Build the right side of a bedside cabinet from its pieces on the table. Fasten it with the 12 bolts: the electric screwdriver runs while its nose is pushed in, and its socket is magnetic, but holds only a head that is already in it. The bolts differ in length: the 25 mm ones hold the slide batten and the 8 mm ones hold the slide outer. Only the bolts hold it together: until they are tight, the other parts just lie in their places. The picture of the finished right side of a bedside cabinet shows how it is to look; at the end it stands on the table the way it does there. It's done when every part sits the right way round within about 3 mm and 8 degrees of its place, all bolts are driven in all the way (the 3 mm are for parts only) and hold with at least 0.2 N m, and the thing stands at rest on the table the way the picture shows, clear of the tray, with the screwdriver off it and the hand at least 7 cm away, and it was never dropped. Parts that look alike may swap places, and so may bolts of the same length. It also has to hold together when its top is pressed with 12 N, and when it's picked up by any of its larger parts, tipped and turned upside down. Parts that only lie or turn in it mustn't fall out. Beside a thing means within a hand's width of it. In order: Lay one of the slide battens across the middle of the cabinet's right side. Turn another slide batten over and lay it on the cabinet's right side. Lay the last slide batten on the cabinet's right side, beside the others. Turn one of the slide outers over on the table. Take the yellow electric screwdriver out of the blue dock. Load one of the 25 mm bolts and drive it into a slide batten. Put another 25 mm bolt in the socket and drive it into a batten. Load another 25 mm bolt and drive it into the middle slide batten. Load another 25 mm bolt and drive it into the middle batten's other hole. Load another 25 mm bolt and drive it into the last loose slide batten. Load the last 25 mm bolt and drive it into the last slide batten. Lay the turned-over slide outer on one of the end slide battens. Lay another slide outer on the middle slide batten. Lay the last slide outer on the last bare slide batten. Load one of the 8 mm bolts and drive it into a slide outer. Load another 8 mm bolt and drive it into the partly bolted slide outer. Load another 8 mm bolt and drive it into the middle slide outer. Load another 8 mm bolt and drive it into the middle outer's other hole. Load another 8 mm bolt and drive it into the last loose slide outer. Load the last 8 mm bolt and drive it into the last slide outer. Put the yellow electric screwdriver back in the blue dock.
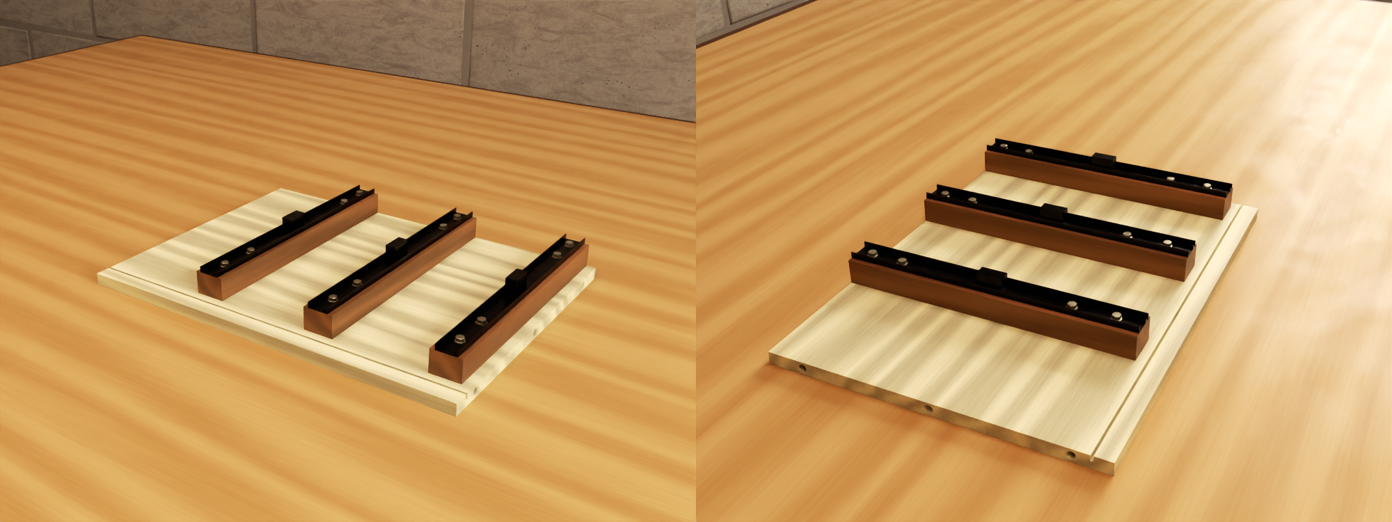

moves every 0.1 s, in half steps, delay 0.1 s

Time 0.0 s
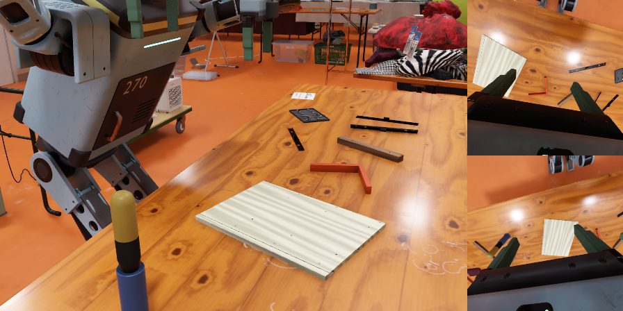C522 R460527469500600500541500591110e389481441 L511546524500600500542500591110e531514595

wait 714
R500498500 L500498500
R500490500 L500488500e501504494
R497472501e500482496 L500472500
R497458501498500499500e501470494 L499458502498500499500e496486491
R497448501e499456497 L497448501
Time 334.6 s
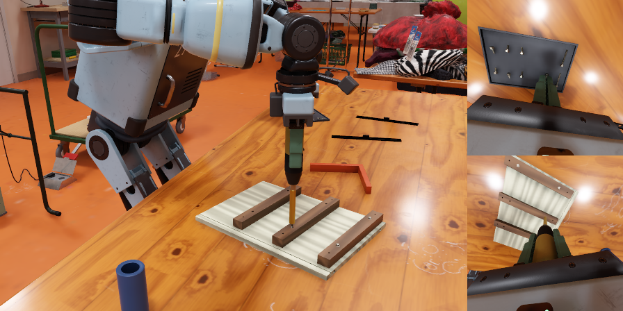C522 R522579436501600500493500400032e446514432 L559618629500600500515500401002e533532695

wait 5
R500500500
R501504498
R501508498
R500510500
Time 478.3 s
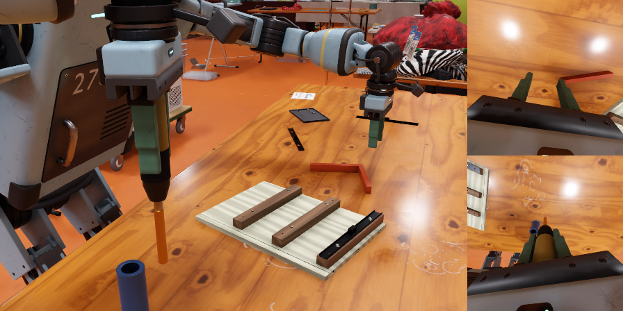C522 R475548362500600500490500401032e406503328 L586603524500600500451500413049e521541564

B499521500
B499524500
B500526500
B500528500
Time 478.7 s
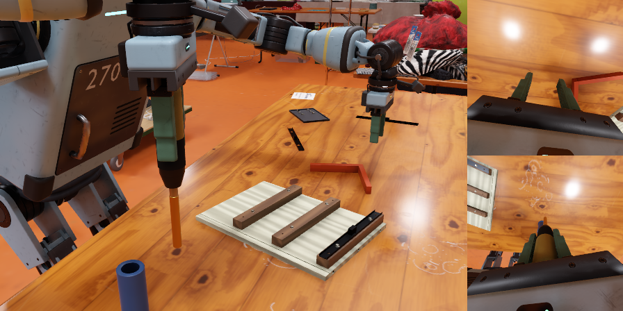C522 R479548373500600500490500401032e410503339 L591603534500600500451500413049e526541575

B500531500
B499533500
B499534500
B499536500
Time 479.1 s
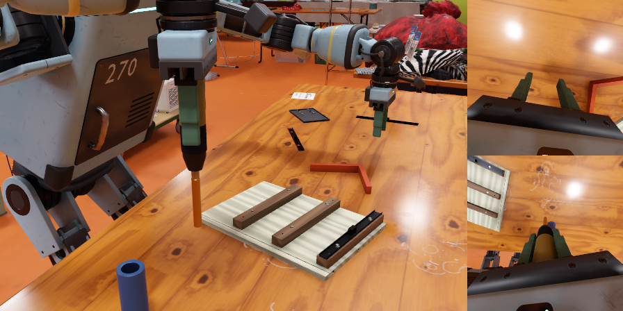C522 R484548384500600500490500401032e414503349 L596603545500600500451500413049e530541585

B499537500
B500538500
B500539500
B499539500
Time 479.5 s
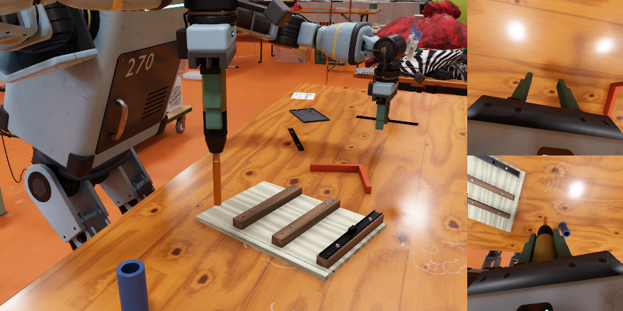C522 R491548401500600500490500401032e422503367 L603603562500600500451500413049e538541603

B499539500
B499539500
B499539500
B499539500
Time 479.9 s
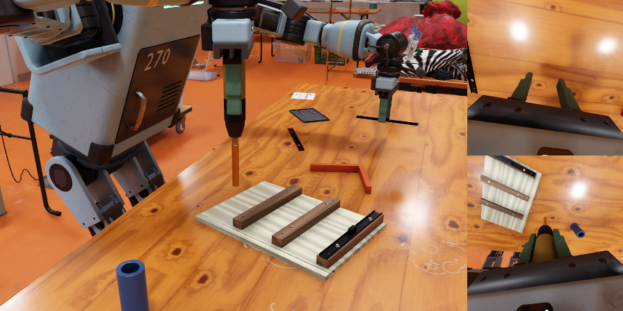C522 R497548414500600500490500401032e427503379 L609603576500600500451500413049e543541615

B500538500
B500537500
B499536500
B499535500
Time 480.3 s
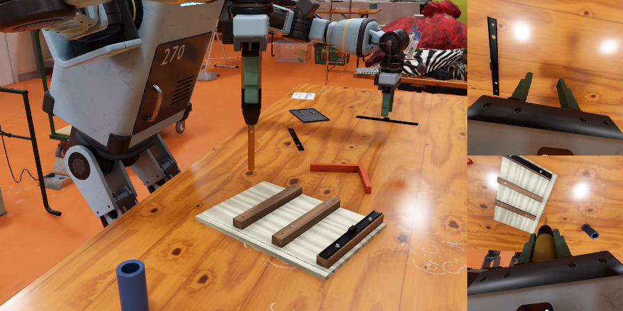C522 R504548430500600500490500401032e434503395 L615603591500600500451500413049e549541630

B499533500
B500531500
B500528500
B499526500
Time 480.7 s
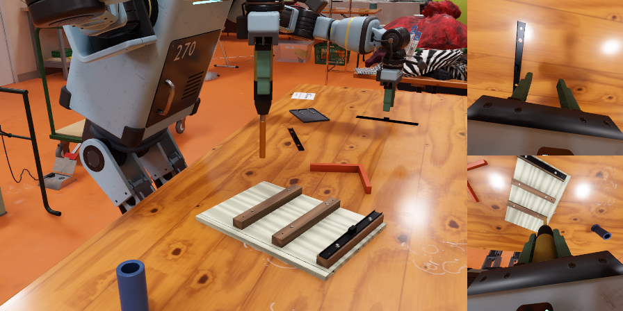C522 R509548443500600500490500401032e440503408 L621603604500600500451500413049e555541644

B499524500
B500522500
B500519500
B500516500
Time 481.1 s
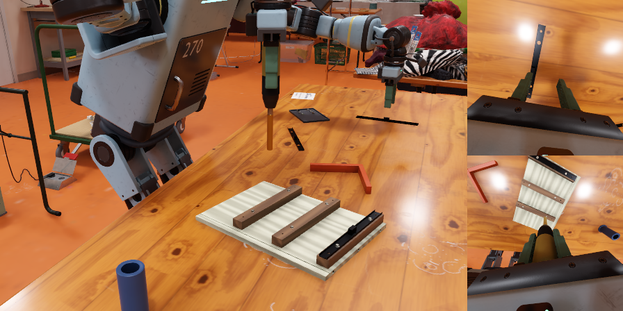C522 R514548453500600500490500401032e445503420 L625603614500600500451500413049e560541656

B500513500
B500510500
B499507500
hold
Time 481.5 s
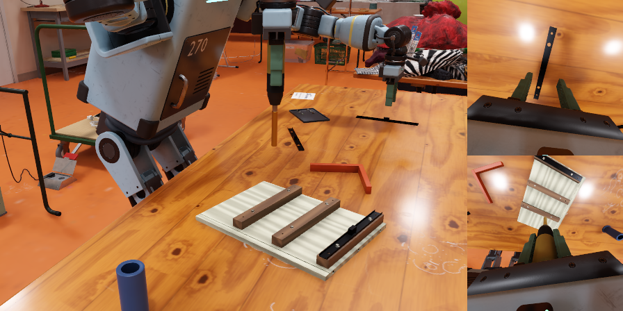C522 R516548457500600500490500401032e447503423 L627603618500600500451500413049e562541659

hold
hold
hold
hold
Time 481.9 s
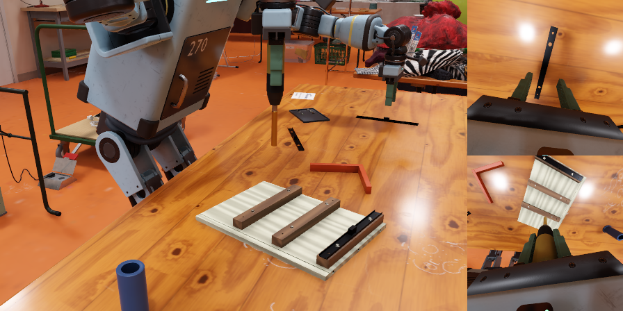C522 R515548457500600500490500401032e447503424 L627603618500600500451500413049e562541660

hold
hold
hold
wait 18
L500500500500500500486
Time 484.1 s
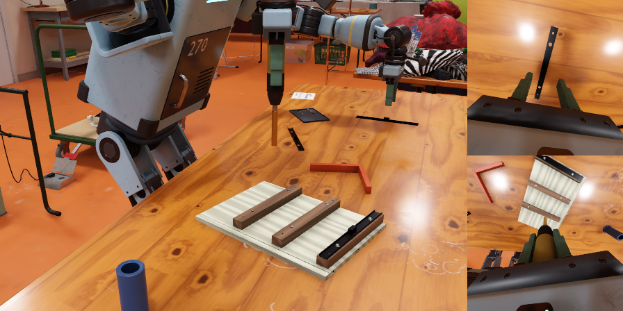C522 R515548457500600500490500401032e447503424 L627603619500600500451500413049e562541660

L502508501
L504520500
L507532500
L508540498500502500500
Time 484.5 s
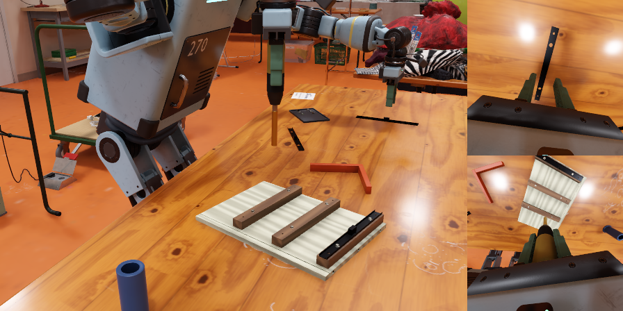C522 R515548457500600500490500401032e447503424 L628605619500600500452500413035e562542659

L507538500
L505532499
L503528499
L500526500
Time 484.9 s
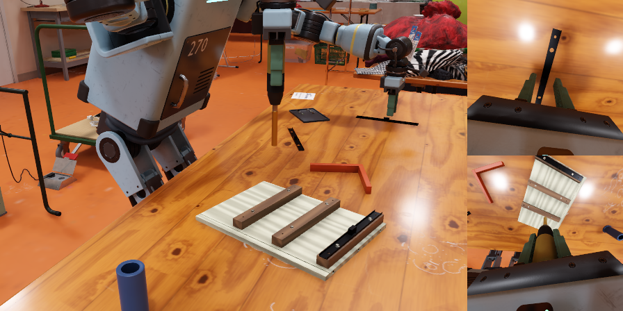C522 R515548457500600500490500401032e447503424 L629613618500600500451500413035e563545656

L500522500
L500516500
L500510500
hold
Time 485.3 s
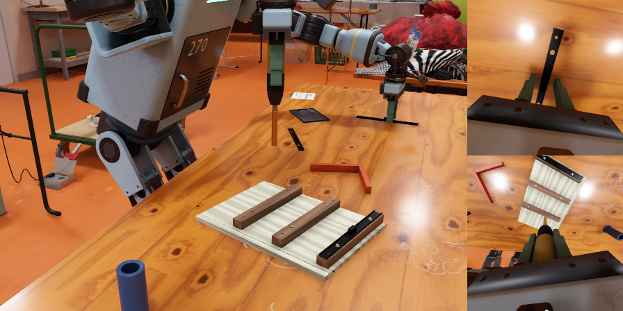C522 R515548457500600500490500401032e447503424 L629618618500600500451500413035e563547654

hold
L500500500500500500464
hold
hold
